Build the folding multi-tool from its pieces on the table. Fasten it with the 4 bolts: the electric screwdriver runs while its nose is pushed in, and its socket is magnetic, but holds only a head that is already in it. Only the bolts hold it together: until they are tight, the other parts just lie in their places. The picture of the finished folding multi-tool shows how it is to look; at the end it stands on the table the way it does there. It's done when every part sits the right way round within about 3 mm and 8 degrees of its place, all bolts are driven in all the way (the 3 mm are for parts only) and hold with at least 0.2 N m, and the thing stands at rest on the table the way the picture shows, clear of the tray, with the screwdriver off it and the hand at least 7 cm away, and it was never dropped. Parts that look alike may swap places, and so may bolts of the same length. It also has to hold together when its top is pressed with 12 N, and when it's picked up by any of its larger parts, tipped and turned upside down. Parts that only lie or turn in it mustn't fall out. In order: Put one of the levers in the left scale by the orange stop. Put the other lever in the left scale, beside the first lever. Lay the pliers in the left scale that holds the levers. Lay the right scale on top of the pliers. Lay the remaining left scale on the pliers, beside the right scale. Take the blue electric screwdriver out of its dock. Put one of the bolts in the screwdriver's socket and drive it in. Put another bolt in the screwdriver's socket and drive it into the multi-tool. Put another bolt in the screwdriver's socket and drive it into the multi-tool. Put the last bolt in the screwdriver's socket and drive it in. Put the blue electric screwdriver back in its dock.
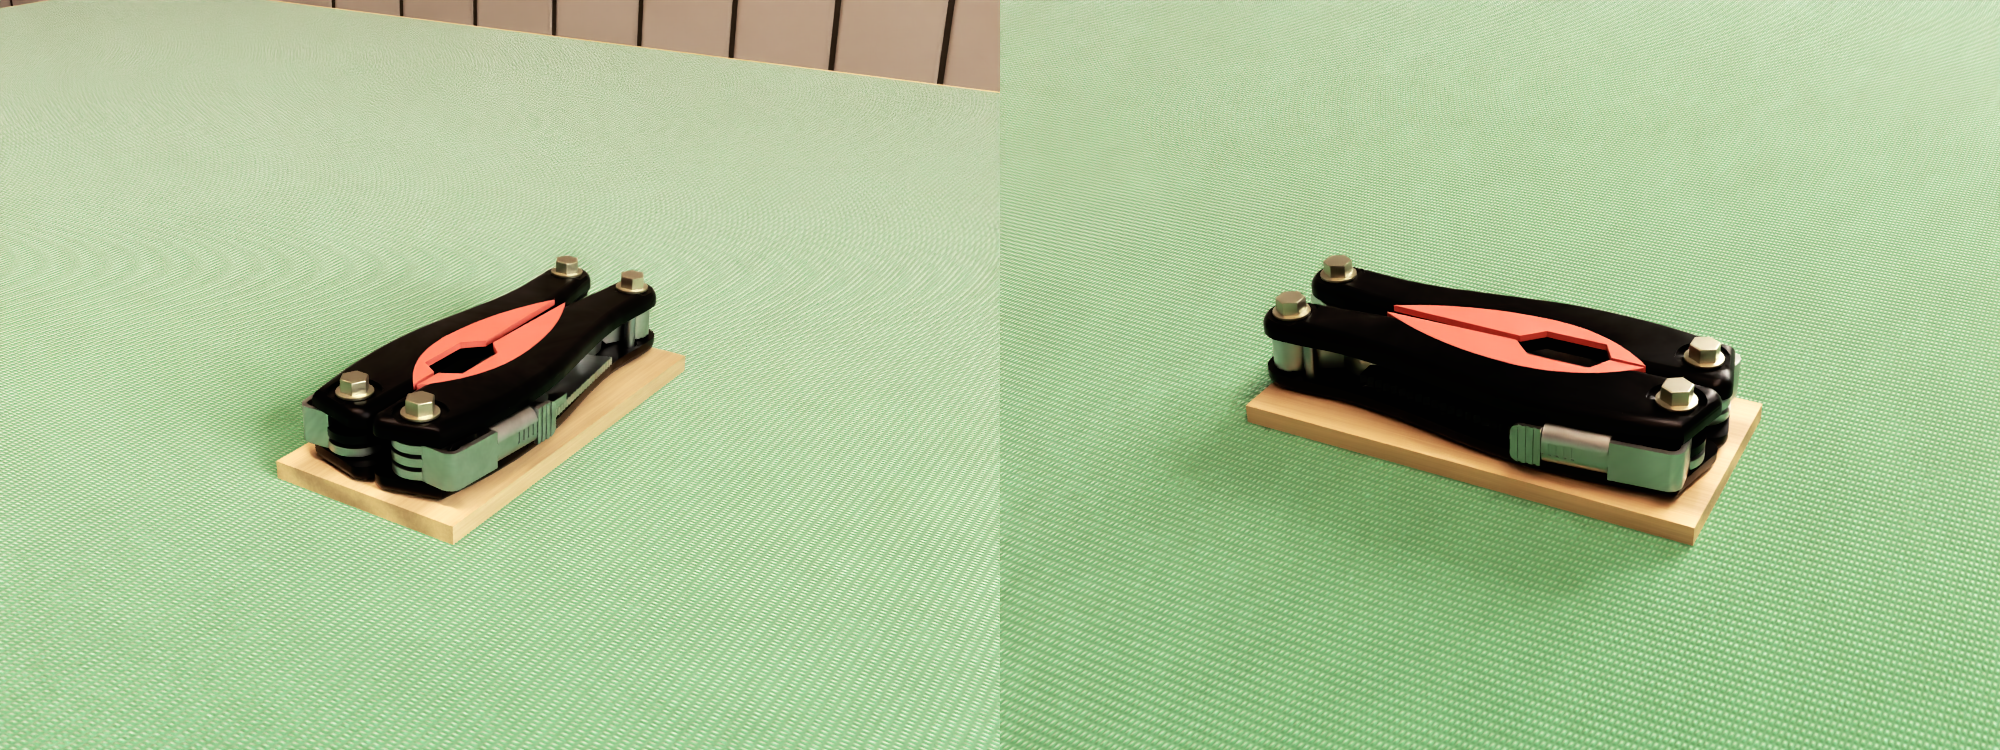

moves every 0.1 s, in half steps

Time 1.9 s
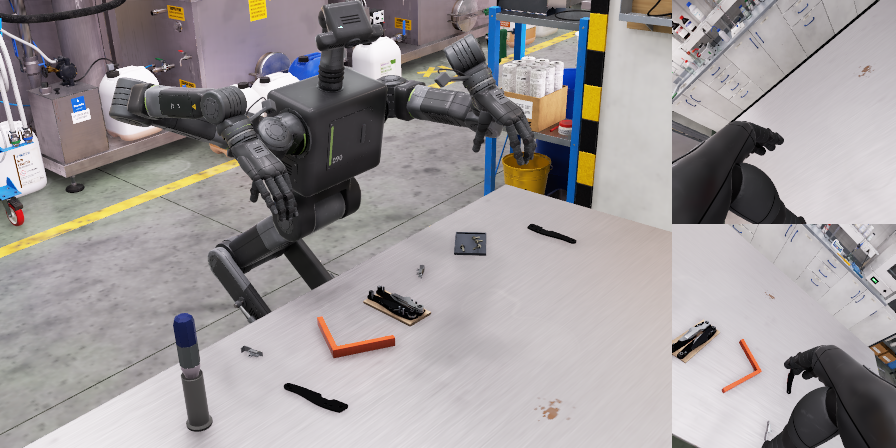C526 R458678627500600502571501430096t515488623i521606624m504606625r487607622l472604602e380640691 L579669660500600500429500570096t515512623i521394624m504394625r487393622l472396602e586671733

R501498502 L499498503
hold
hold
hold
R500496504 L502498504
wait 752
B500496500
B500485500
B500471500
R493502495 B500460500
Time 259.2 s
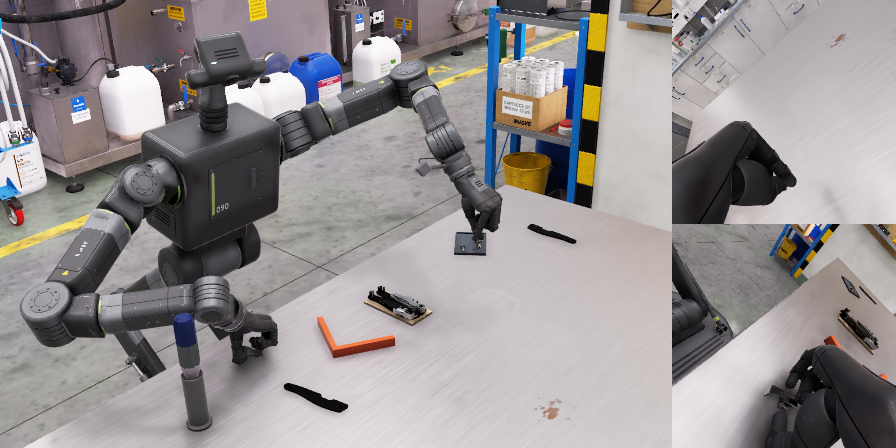C526 R444749596499600501559500581017t517524607i517570608m506543574r490540566l479539560e356705575 L568715653500600500428500570000t507451622i518457623m506456574r490459566l479461560e539654748

R503500505
R505498506
R506496508
R506494508
R504494509
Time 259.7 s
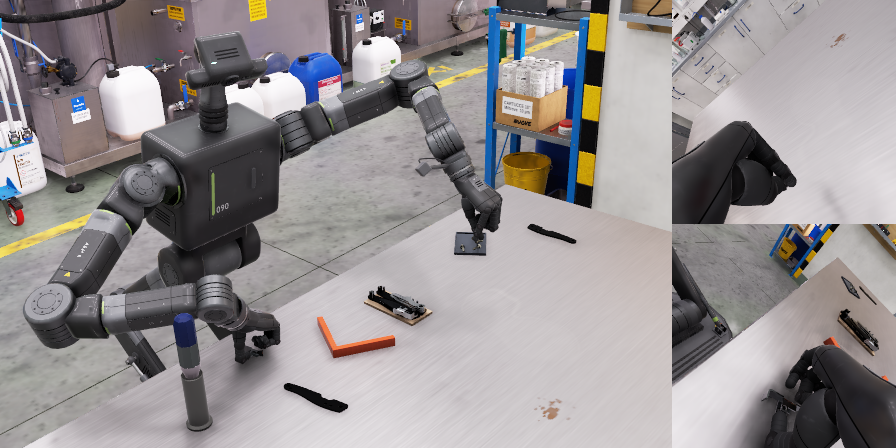C526 R446749598499600501559500581017t517524607i517569608m506543574r490540566l479539560e358706575 L568715653500600500428500570000t507451622i518457623m506456574r490459566l479461560e539654748

R504492509
R504490509
R504490509
R504492509
R504490509
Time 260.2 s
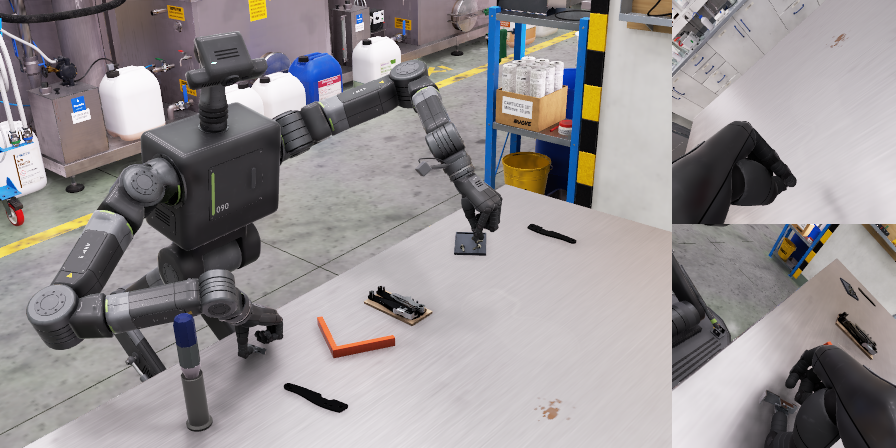C526 R447747600499600501559500581017t517524607i517569608m506543574r490540566l479539560e360706574 L568715653500600500428500570000t507451622i518457623m506456574r490459566l479461560e539654748

R503490507
R503492505
hold
hold
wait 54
R498492501
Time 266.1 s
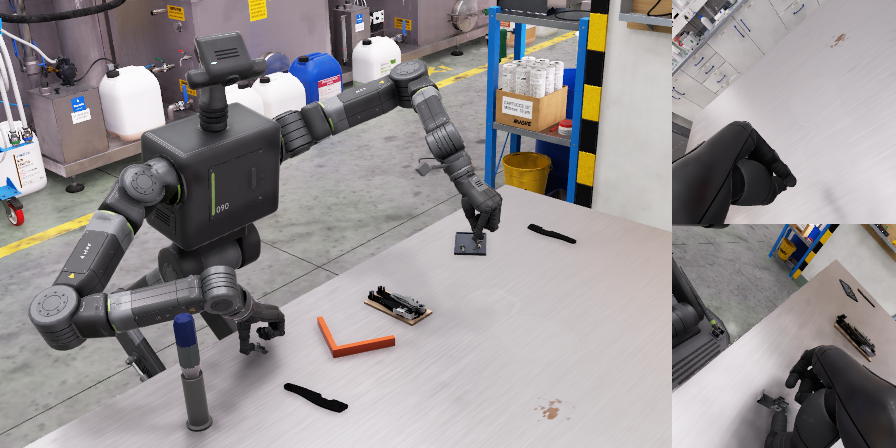C526 R448746601499600501559500581017t517524607i517569608m506543574r490540566l479539560e360707574 L568715653500600500428500570000t507451622i518457623m506456574r490459566l479461560e539654748

R498484501
R498476501499498498500
R495470503499494498500
R492470506499488494500t499494500i499505500
R487472511500482491500
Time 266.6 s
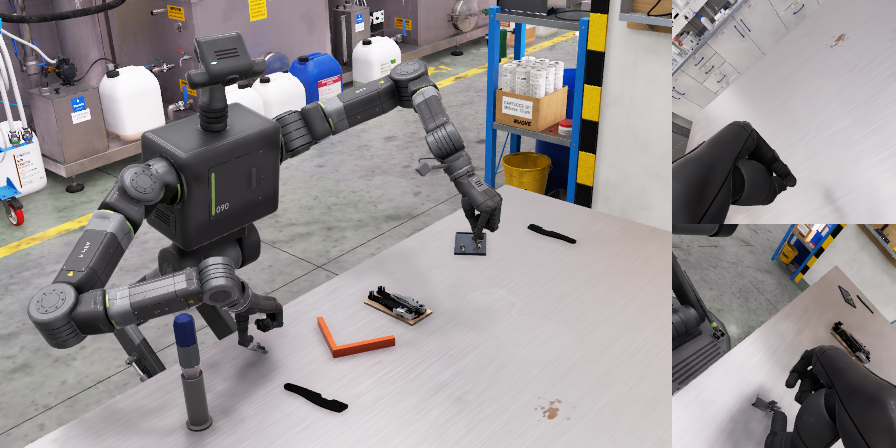C526 R447740601501600500555499583018t517523607i517570608m506543574r490540566l479539560e360705573 L568715653500600500428500570000t507451622i518457623m506456574r490459566l479461560e539654748

R482482513500476487500
R479492517501470484500
R478498519502466481500
R479500521502466481500
R478500519502466481500
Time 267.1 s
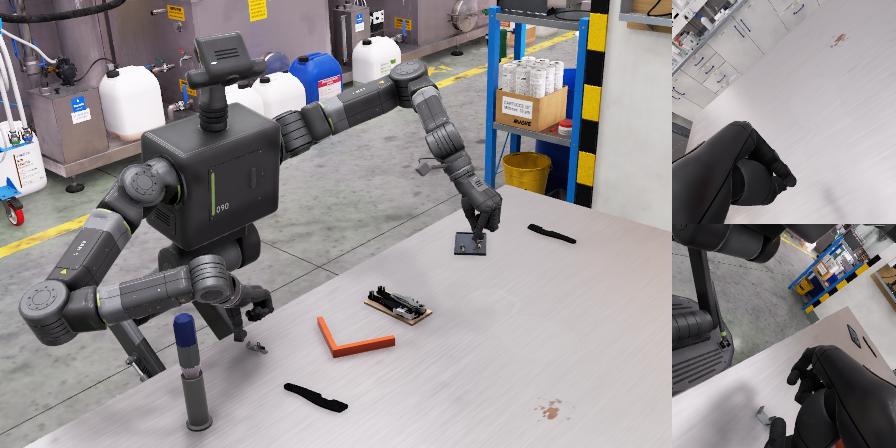C526 R443738605515599503531492595025t516518607i516574608m506543574r490540566l479539560e356704575 L568715653500600500428500570000t507451622i518457623m506456574r490459566l479461560e539654748

R479500521500466482500
R476498520500466482500
R475498521500466482500
R476498518502466481500
R476498518502466481500
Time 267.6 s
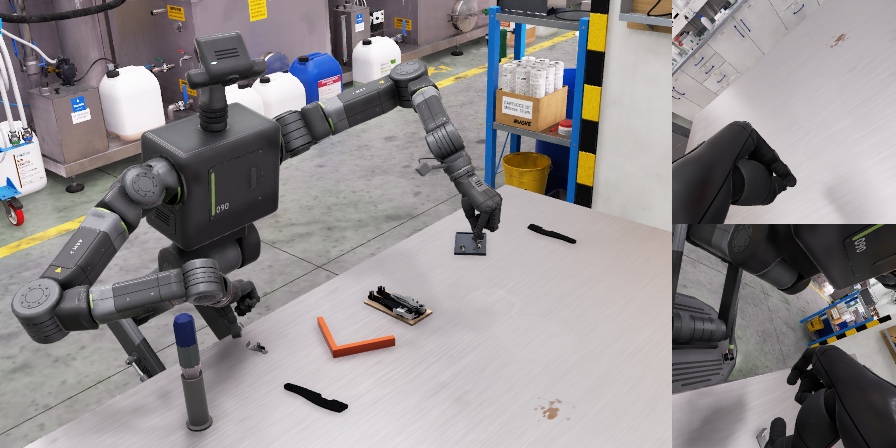C526 R438738610529595510501489599025t516518607i516574608m506543574r490540566l479539560e352704576 L568715653500600500428500570000t507451622i518457623m506456574r490459566l479461560e539654748

R477498518502466481500
R480500518500466482500
R486500513500466482500
R495502507500466482500e508506498
R503502496502468481500
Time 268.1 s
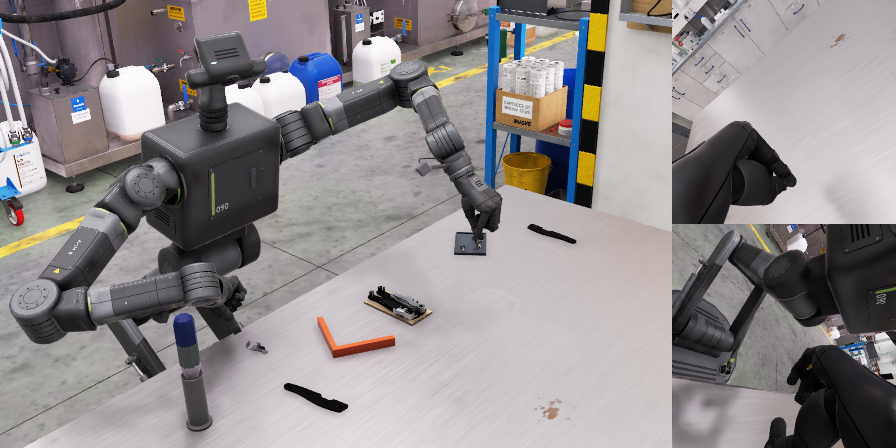C526 R435738614540589522469491595025t516518607i516574608m506543574r490540566l479539560e351705577 L568715653500600500428500570000t507451622i518457623m506456574r490459566l479461560e539654748

R510504489502466481500
R516504483500466482500
R520502482500466482500
R519500480500468482500
R517502481499468480500
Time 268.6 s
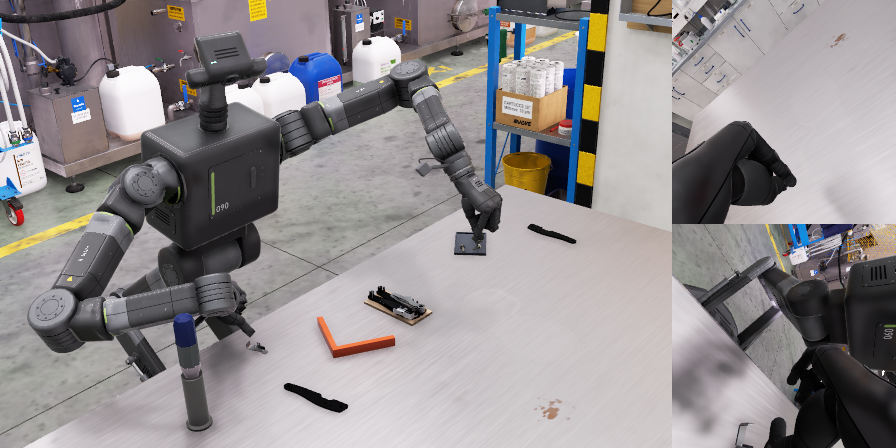C526 R440739610545581536442497581025t516518607i516574608m506543574r490540566l479539560e360710576 L568715653500600500428500570000t507451622i518457623m506456574r490459566l479461560e539654748

R516502479499468480500
R518502478500466482500
R518502478500466482500
R519504480498468483500
R516506483499472485500
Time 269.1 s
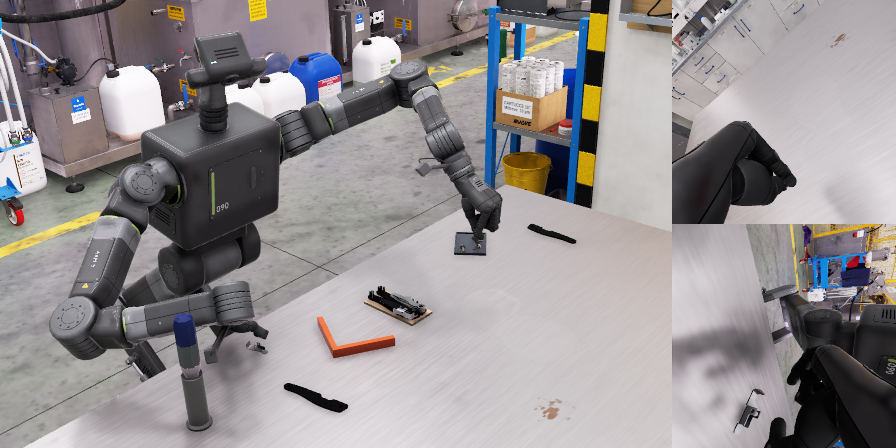C526 R445740605546574550421508561025t516518607i516574608m506543574r490540566l479539560e370714575 L568715653500600500428500570000t507451622i518457623m506456574r490459566l479461560e539654748

R511508490499478489500e522498491
R506508495500486491500
R503508496e503488492
R501504497499498498500
hold
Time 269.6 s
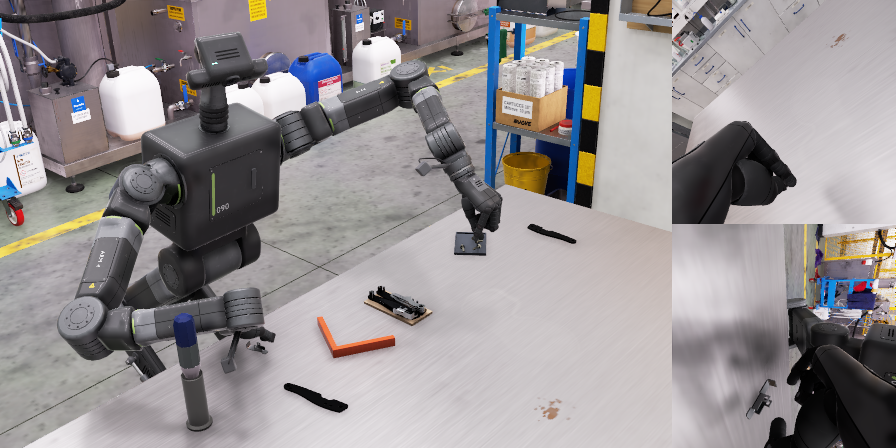C526 R447742604545571555415513552025t516518607i516574608m506543574r490540566l479539560e373713574 L568715653500600500428500570000t507451622i518457623m506456574r490459566l479461560e539655748

R498500501
hold
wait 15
R499502503
R499506503
R496512502
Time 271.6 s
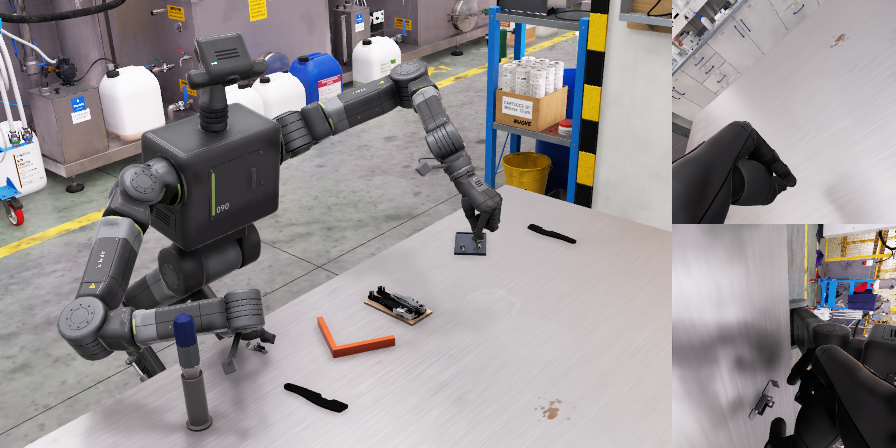C526 R447743604544571555415513552025t516518607i516574608m506543574r490540566l479539560e373713574 L568715653500600500428500570000t507451622i518457623m506456574r490459566l479461560e539655748

R496516500
R497516499
R499514498
hold
R498502501
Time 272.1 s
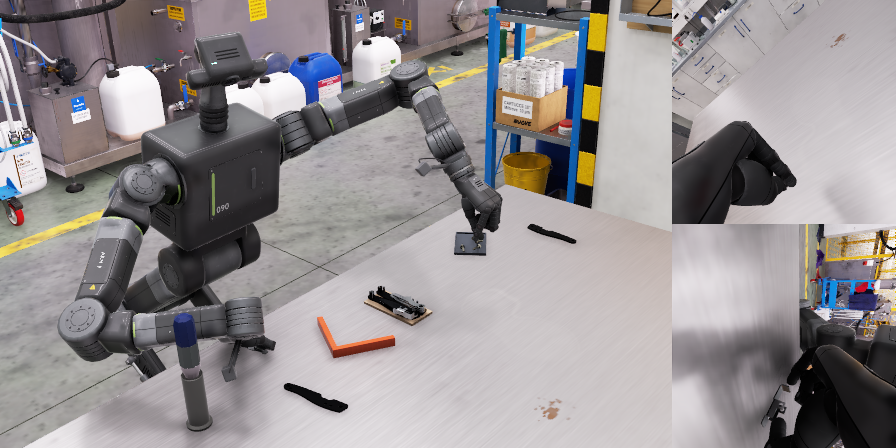C526 R446747604544571555415513552025t516518607i516574608m506543574r490540566l479539560e373714575 L568715653500600500428500570000t507451622i518457623m506456574r490459566l479461560e539655748

hold
Rt501505500i501495500
hold
R498498501500498500500i501495500
Rt500502500i500495500
Ri501495500
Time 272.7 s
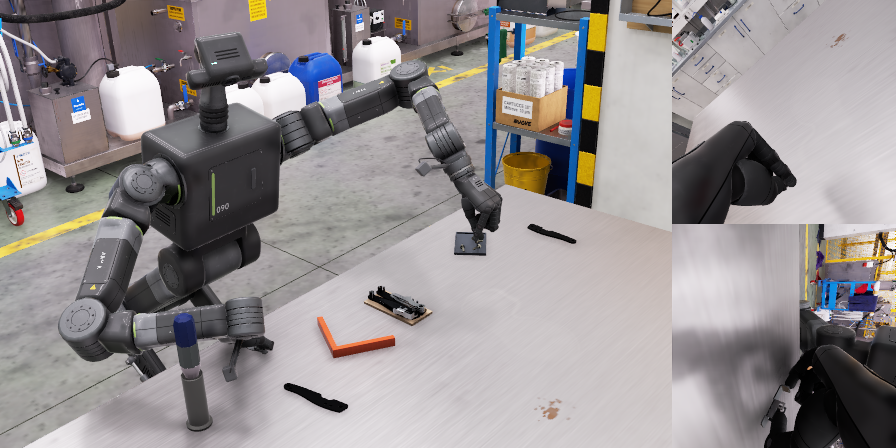C526 R446747604544571555415513551017t517524607i517568608m506543574r490540566l479539560e373714575 L568715653500600500428500570000t507451622i518457623m506456574r490459566l479461560e539655748

Rt500502500i500495500
Rt500503500i500495500
Rt500504500i500495500
Rt500500499i500499499
Rt501502499i501497498m500500499r500500499l500500499
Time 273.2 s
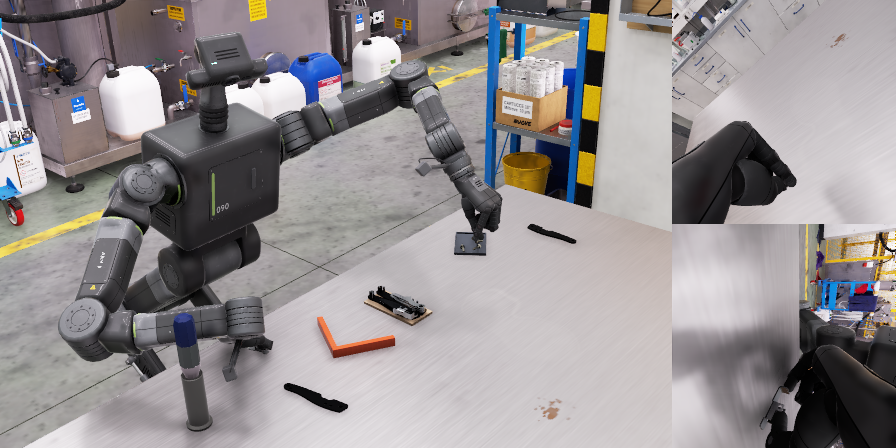C526 R446747604544571555415513551014t517525607i517564608m506543574r490540566l479539560e373714575 L568715653500600500428500570000t507451622i518457623m506456574r490459566l479461560e539655748

Rt501504498i501495497m500500497r500500497l501500497
hold
Rt500504499i501494498m500500497r500500497
Rm500500497r500500497l501500498
Rm500500497l500500498
Rm500500497r500500497l500500498
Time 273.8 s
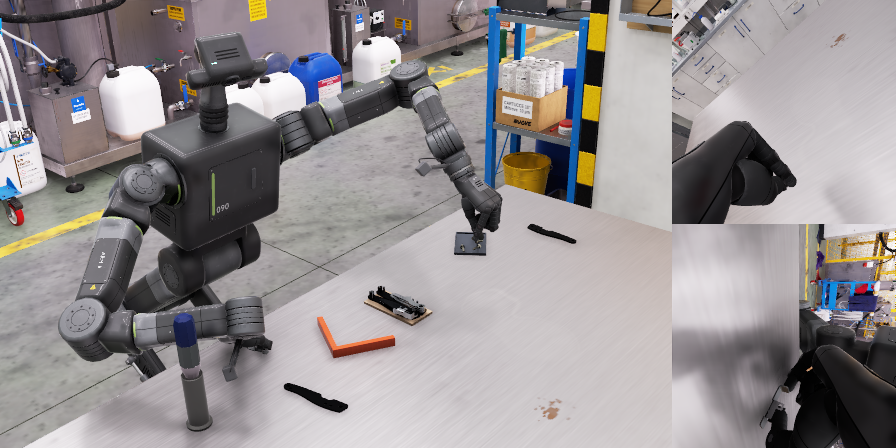C526 R446747604544571555415513551012t517527607i518565608m506543569r490540561l479540556e373714575 L568715653500600500428500570000t507451622i518457623m506456574r490459566l479461560e539655748

Rm500500497r500500497l500500498
Rm500500497l500501498
Rm500500497r500501497l500501498
Rm500500497l500501498
Rm500501498l500501498
Rm500501498r500501499
Rm500501499l500501499
Rr499501499
Rr499501499
Rr499502499
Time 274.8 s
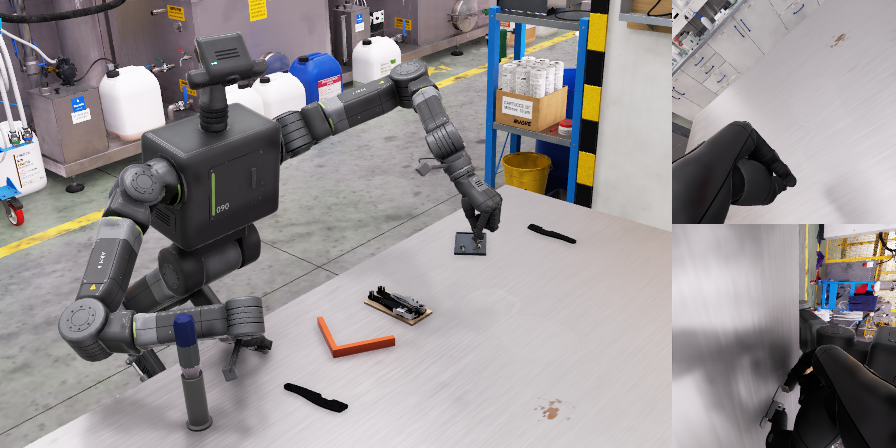C526 R446747604544571555415513551013t517527607i518565608m506545563r490543556l478542551e373714575 L568715653500600500428500570000t507451622i518457623m506456574r490459566l479461560e539655748

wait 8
R499498503
R499492503
R499486503
R504474505496504502500t500503498
R512466506495506507500
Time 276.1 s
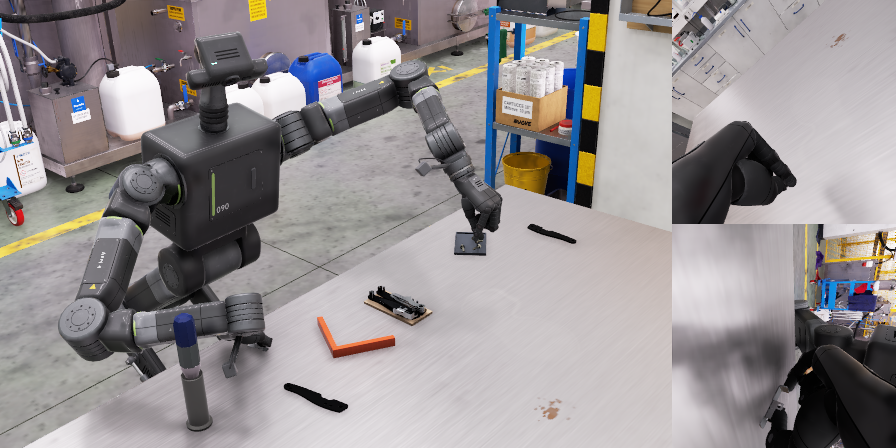C526 R447744604544571554415513552013t517527607i518565608m506545563r490543556l478542551e373714574 L568715653500600500428500570000t507451622i518457623m506456574r490459566l479461560e539655748

R522462509491510513500
R530464512487512519500e545476483
R539468517484516523500e556460478
R547472520482520527500e566450475
R551480522481522529500
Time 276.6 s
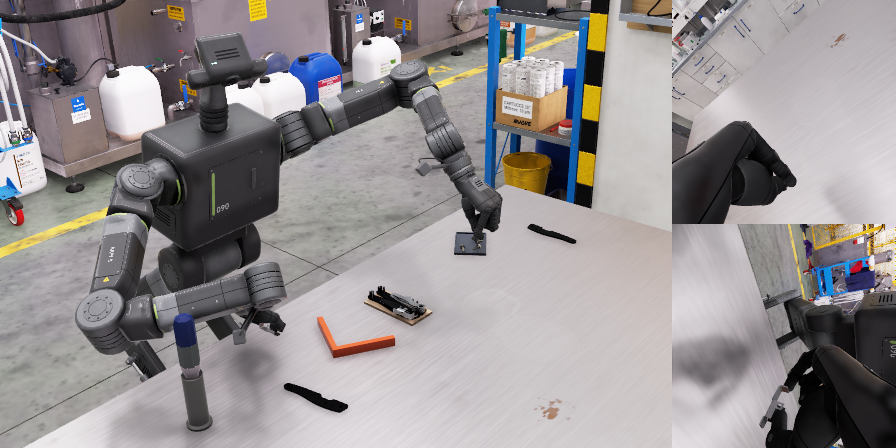C526 R455737607536584540420505560013t517527607i518565608m506545563r490543556l478542551e385706570 L568715653500600500428500570000t507451622i518457623m506456574r490459566l479461560e539655748

R551484522481520529500
R552488521481520529500e580476501
R552490520480520527500e578460500
R552494520480520527500
R552496521480520527500
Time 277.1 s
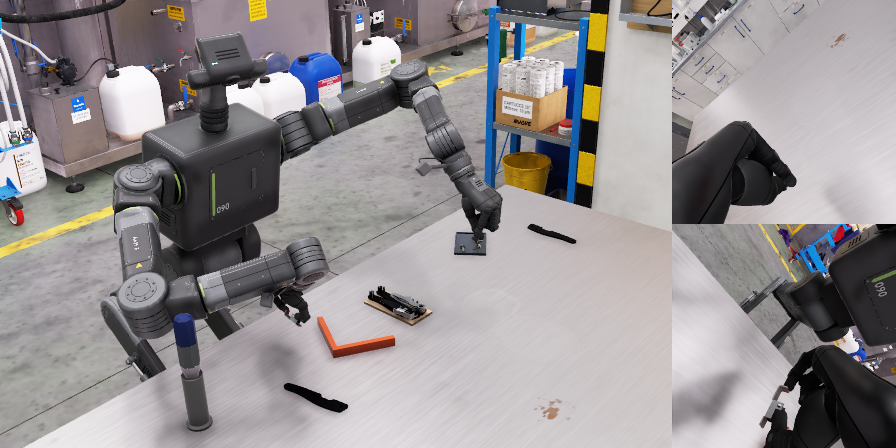C526 R468735611517597519432497573013t517527607i518565608m506545563r490543556l478542551e405699570 L568715653500600500428500570000t507451622i518457623m506456574r490459566l479461560e539655748

R552502521480522527500
R551504522480522527500e579480526
R550510520481520529500
R553510517481520529500e581464534
R553514517480520527500
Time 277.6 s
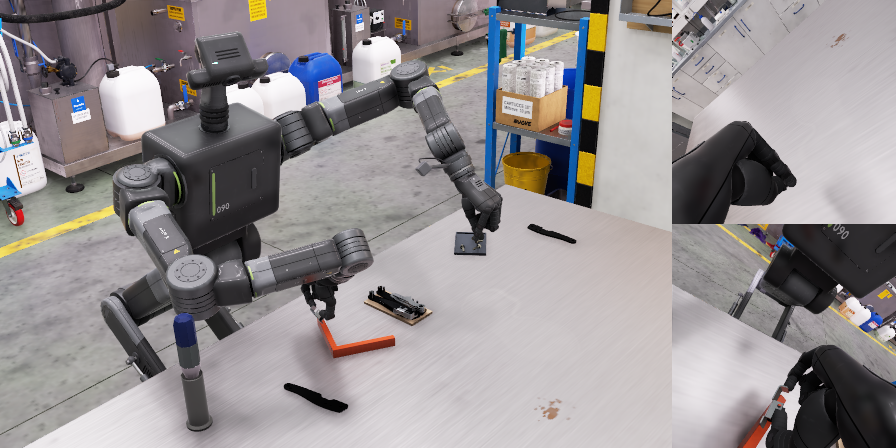C526 R480737615493600501448495585013t517527607i518565608m506545563r490543556l478542551e426694577 L568715653500600500428500570000t507451622i518457623m506456574r490459566l479461560e539655748

R551514518479520526500
R546520522480520527500
R544522521480520527500e572492561
R540526519482520527500
R537530513484518523500
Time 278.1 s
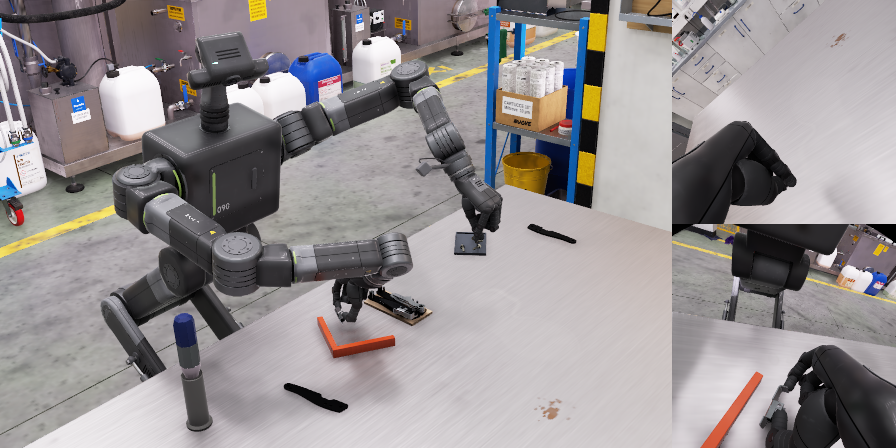C526 R492742620468594488464500593013t517527607i518565608m506545563r490543556l478542551e444691591 L568715653500600500428500570000t507451622i518457623m506456574r490459566l479461560e539654748

R527532509486514518500
R516528506490508511500
R506518504494504505500
R499510503
R496504502
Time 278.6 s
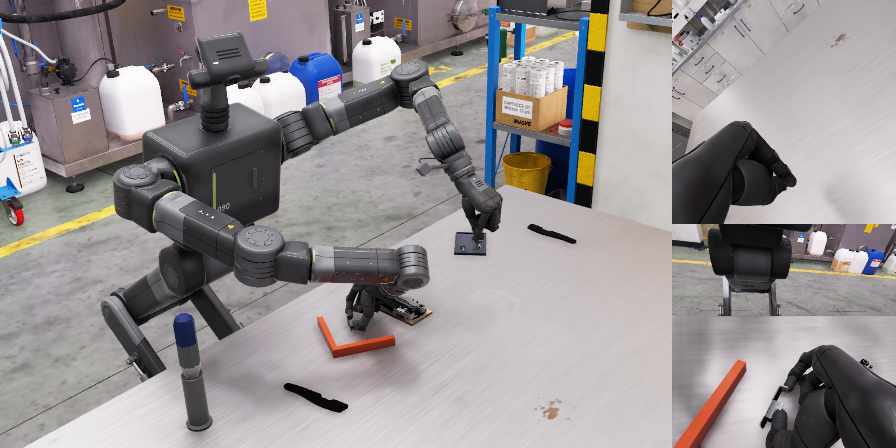C526 R496748621457589484471503596013t517527607i518565608m506545563r490543556l478542551e452693601 L568715653500600500428500570000t507451622i518457623m506456574r490459566l479461560e539654748

hold
R497500499
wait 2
Rt499503498
Rt499502499i500497499
Rt501500500i500499500
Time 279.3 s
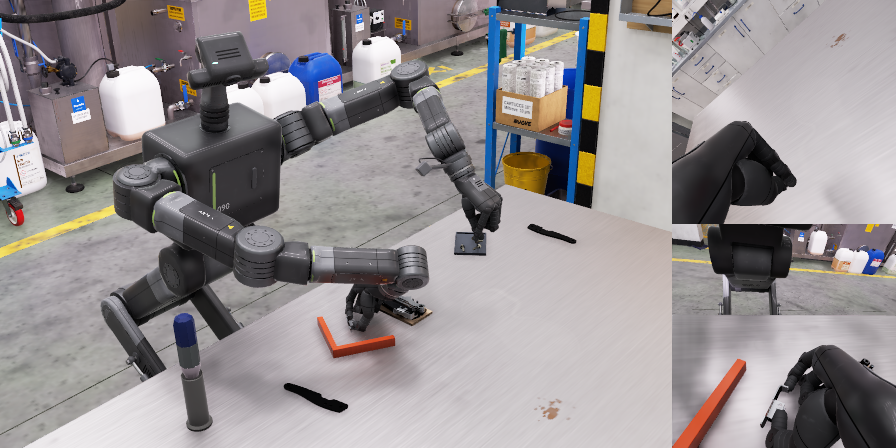C526 R496749621458589484471504596013t517527607i518565608m506545563r490543556l478542551e452693601 L568715653500600500428500570000t507451622i518457623m506456574r490459566l479461560e539654748

Rt500499500i500501500
Rt500498500i500502500
Rt499497500i500503500
Rt499496500i499504500
Rt499492500i499511500m500499504r500499504l501498502
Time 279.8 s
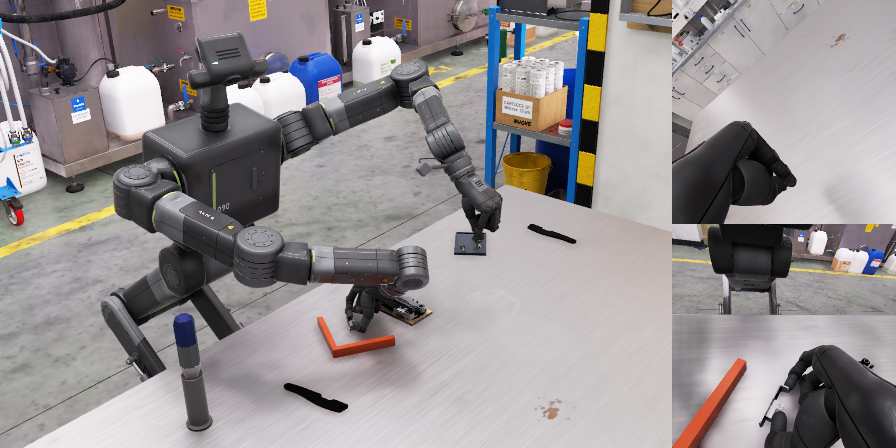C526 R496749621458589484471503596017t517524607i518567608m506545563r490543556l478542551e452694601 L568715653500600500428500570000t507451622i518457623m506456574r490459566l479461560e539654748

Rt499494500i498512500m500498507l500499503
Rt499497499i498511499m500498508r500498507l501498506
Rm500500506r500500504l500500504
Ri499504500m500501504r500501503
Rm500501503r500500502l500500502
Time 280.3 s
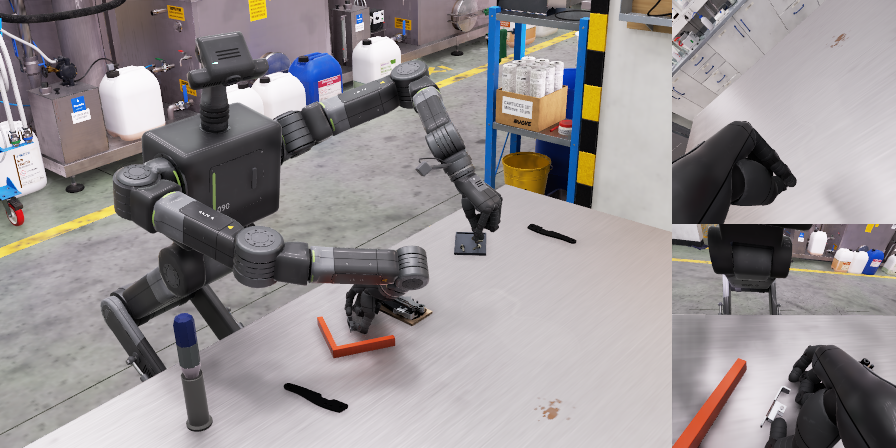C526 R496749621458589484471503596027t516518606i516579606m506543572r490542563l478540557e452694601 L568715653500600500428500570000t507451622i518457623m506456574r490459566l479461560e539654748

Ri499500501r500500502
hold
Ri499499501r500499501l500500501
Ri500498501
Rr500499501
Ri500498501l501499501
Ri500498501
Ri500497501
hold
hold
hold
hold
hold
hold
hold
hold
hold
hold
hold
hold
hold
Ri500500501
hold
hold
Ri499501500
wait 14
Ri500500501
hold
hold
hold
hold
hold
hold
hold
hold
hold
hold
hold
hold
hold
Ri499501500
hold
hold
hold
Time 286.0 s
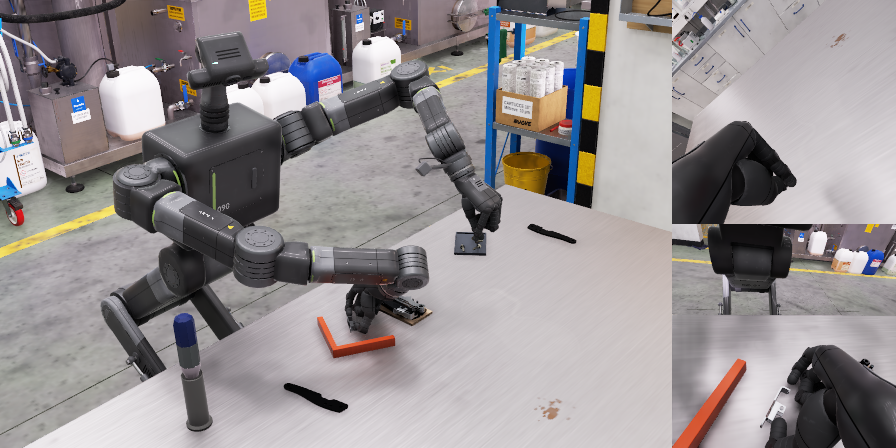C526 R496749621458589484471503596026t516518606i516575608m506544574r490540566l479539560e452694601 L568715653500600500428500570000t507451622i518457623m506456574r490459566l479461560e539654748

hold
Ri499500501
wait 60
R497496499 L493496499500498500500t508506503i499491503
R497488499 L483492497499494498500t507510502i498487503
R498478496498502501500 L466486490499488498500t507515502i497480504e505504491
R498464492497506499500i500499499e498480492 L447484481500480496500t507515502i497483503
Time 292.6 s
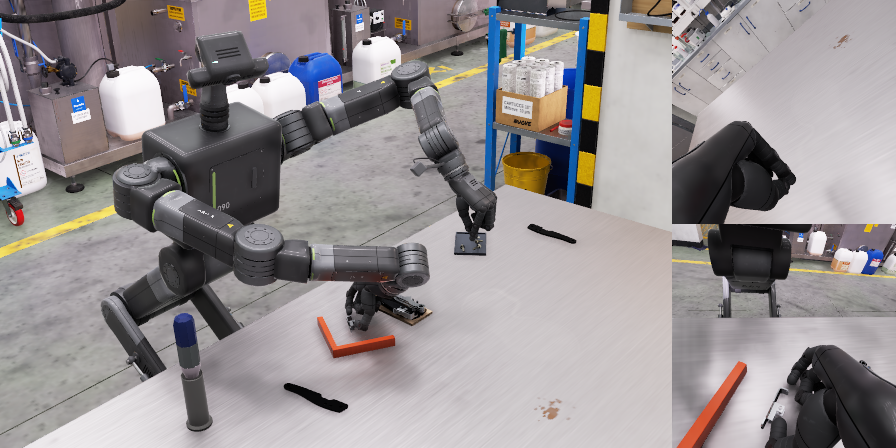C526 R496746621457589484472504596026t516518606i516575608m506544574r490540566l479539560e451692601 L564714651500600499424501565000t509458622i517451625m506456574r490459566l479461560e539654748

R503458483496514497500 L426486471500474496500i497484502
R506462471496520497500 L410492461500468496500i498489500e506470429
R511464459496528495500 L405490455499464494500
R513470449494534496500 L400498459499464494500i500498499
R513474445493538495500 L400506462500464496500e489466385
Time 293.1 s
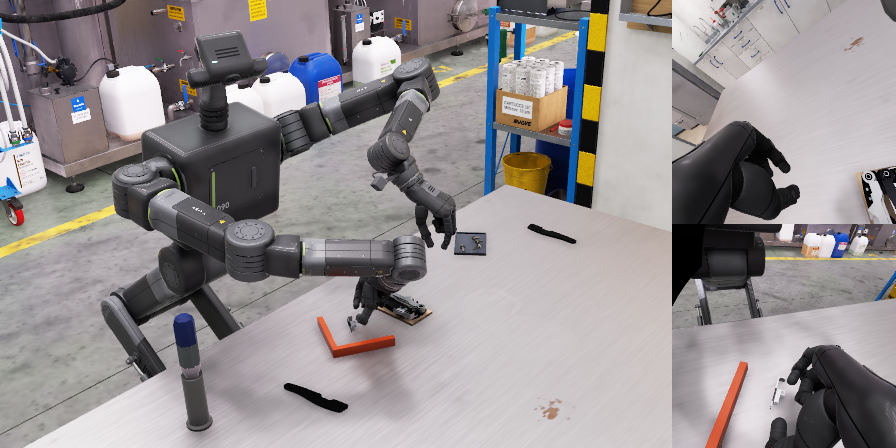C526 R499737611457589490494508599025t516518606i516575607m506544574r490540566l479539560e449687596 L542713642505600499409505541006t515468625i515438626m506456574r490459566l479461560e540648729

R515472444493538495500 L404512462500464496500
R514472442492538493500 L408520460499462494500
R512472441491538495500 L411524458497462495500e465490366
R510476442491538495500 L414530459498462496500e452492368
R509478445493538495500e483478479 L417536460500464496500
